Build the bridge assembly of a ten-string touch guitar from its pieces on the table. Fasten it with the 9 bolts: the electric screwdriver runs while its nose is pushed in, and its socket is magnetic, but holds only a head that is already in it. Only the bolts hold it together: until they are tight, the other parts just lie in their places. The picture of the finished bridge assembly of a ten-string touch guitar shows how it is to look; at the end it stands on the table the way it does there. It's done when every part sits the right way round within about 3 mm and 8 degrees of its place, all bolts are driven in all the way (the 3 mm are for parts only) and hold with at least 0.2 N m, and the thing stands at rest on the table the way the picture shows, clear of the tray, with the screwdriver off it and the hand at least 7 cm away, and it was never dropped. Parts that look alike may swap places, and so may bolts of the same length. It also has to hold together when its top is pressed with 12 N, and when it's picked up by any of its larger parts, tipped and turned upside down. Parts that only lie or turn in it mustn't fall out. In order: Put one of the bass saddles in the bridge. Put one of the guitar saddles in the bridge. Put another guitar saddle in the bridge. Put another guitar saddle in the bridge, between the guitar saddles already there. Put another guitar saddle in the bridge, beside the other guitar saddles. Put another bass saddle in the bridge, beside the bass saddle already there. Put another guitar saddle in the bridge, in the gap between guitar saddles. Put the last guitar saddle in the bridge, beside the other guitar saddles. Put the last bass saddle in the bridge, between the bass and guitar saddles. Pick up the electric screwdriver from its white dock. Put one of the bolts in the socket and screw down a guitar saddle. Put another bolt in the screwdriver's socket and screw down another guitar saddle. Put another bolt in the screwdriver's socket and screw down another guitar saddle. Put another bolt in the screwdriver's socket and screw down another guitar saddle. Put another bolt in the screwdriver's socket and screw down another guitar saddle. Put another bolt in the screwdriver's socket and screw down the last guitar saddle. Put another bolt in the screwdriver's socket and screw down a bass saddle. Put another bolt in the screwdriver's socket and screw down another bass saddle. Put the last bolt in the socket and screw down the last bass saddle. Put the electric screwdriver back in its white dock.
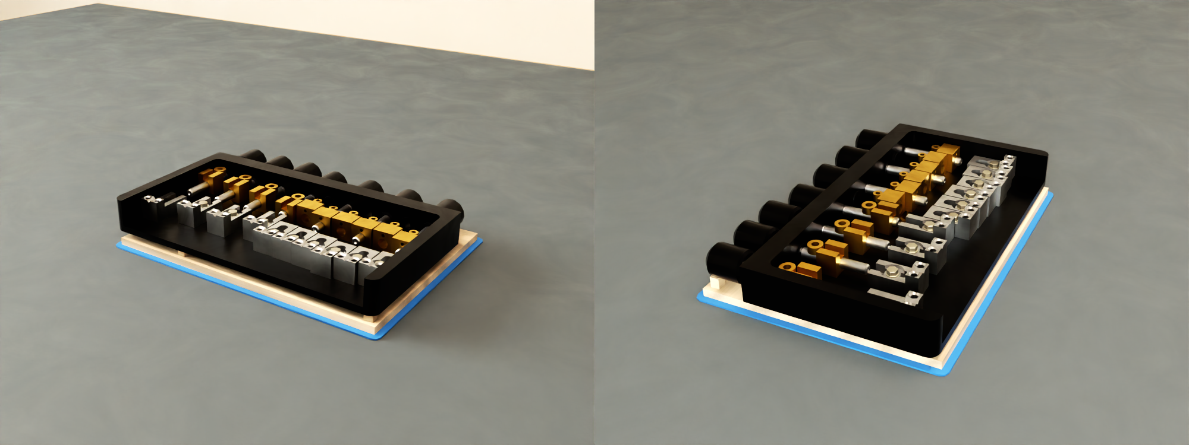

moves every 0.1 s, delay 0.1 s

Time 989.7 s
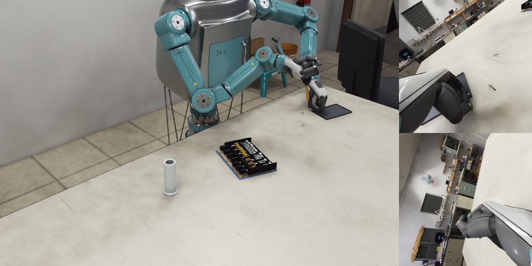C528 R612621611595472486499542409000t536563603i520534572m505534571e510665634 L632701682488598486444504583000t518458602i519446606m506456565e632622773

L500503503m500500499
L500500503
L499496503
L499492502t500498500i501507497
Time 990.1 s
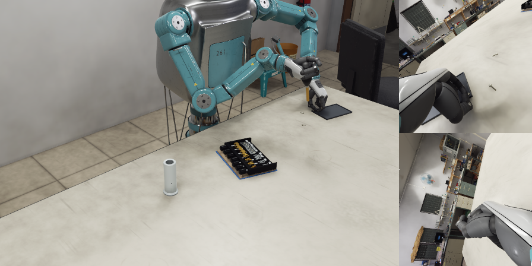C528 R613622611595473486499542409000t536563603i520534572m505534571e510666634 L632701682488598487444504583000t519457602i519445607m506455563e632622773

L500489501t500497500
L501492500i501506497
Lt500495498i501506497
L500501500
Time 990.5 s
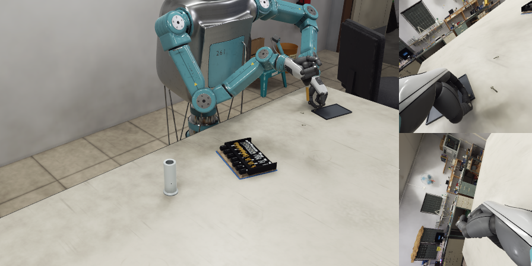C528 R613621611595473486499542409000t536563603i520534572m505534571e510666634 L632698682488598487444504583000t518458604i519448607m506455563e633620774

Li501506497
hold
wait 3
L500499500
L500496500t501497499i501504498m500500502
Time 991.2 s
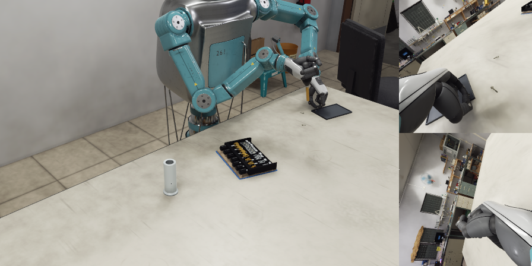C528 R613621611595473486499542409000t536563603i520534572m505534571e510666634 L632698682487598487444504583000t518458604i519448607m506455563e633620774

L502493499t500503501i500498500m500500504
L515494494t500507502i499493501m500501506
L529496489t500508502i499493500m500501509
L532499488
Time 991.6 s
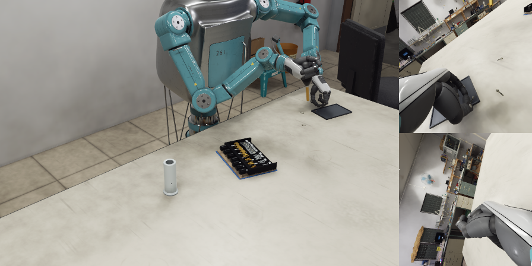C528 R613621611595473486499542409000t536563603i520534572m505534571e510666634 L636696681487598487444503583000t518462606i519444608m506456568e633619774

L526500490m500500505
L515500494
hold
hold
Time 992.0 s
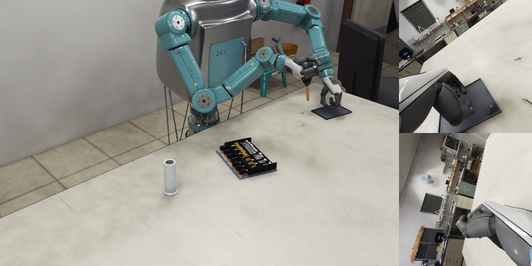C528 R613621611595473486499542409000t536563603i520534572m505534571e510666634 L646696677487598487444503583003t518466607i518440608m507456574e635620770

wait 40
Rm500510485
hold
hold
hold
hold
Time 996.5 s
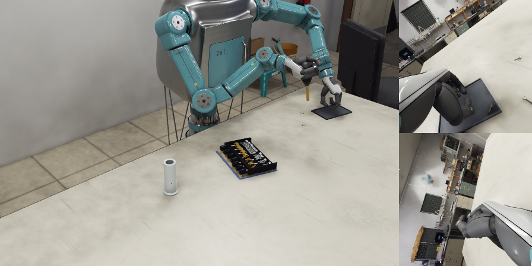C528 R613621611595473486499542409000t536563603i519534572m505533571e510666634 L646696677487598487444503583003t518466607i518440608m507456574e635620770

L506498502500496500500
L517493506500490499500
Rm500511486 L529490510499483499500
L540491513498477498500
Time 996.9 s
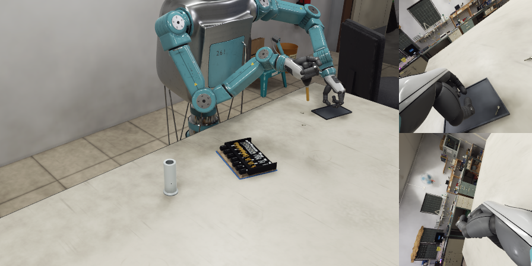C528 R613621611595473486499542409000t536563603i519534572m505533571e510666634 L650694679489598486436504577003t518466607i518440608m507456574e634619771

L547496514498474498500
L549502515499473498500
L542507513499476498500
R500499500 L532510510499481498500
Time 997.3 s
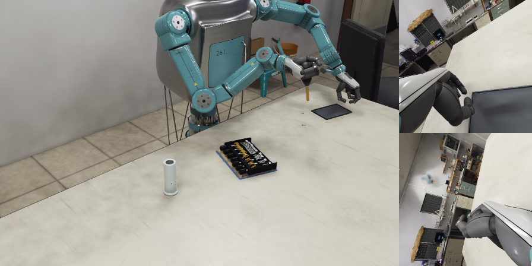C528 R613621611595473486499542409000t536563603i519534572m505533571e510666634 L670693685498598481412507547003t518466607i518440608m507456574e634619772

L521508506500488498500
L509504502
hold
L500500500500500500500
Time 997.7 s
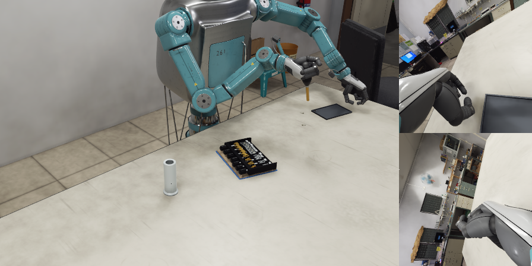C528 R613621611595473486499542409000t536563603i519534572m505533571e510665634 L677696687502598481406509534003t518466607i518440608m507456574e634623769

hold
hold
hold
Rm501511486
hold
hold
hold
hold
hold
hold
hold
Rm500511486
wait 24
Rm500511486
hold
hold
hold
hold
hold
hold
hold
hold
hold
hold
hold
hold
hold
hold
hold
hold
hold
hold
L495498499500501501500
L487494497501503502500
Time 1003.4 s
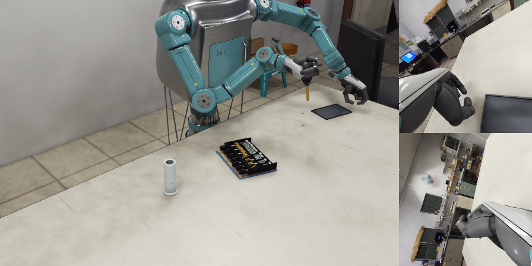C528 R613621611595473486499542409000t536563603i519534572m505533571e510665634 L677696687502598481406509534003t518466607i518440608m507456574e634623769

L477492495501505502500
L468493492501507503500e501493502
L462497491502508504500
L460500491502508504500
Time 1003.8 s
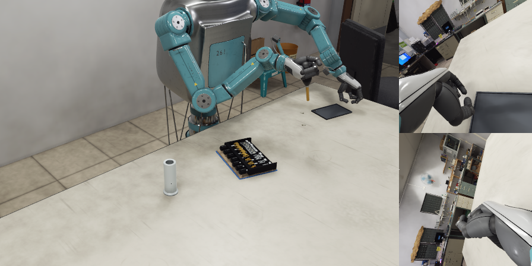C528 R613621611595472486499542409000t536563603i519534572m505533571e510665634 L668693685498598482409505541003t518466607i518440608m507456574e634621770

L464505493502507504500
L473507494502505503500
L484507497501504502500
L493504499
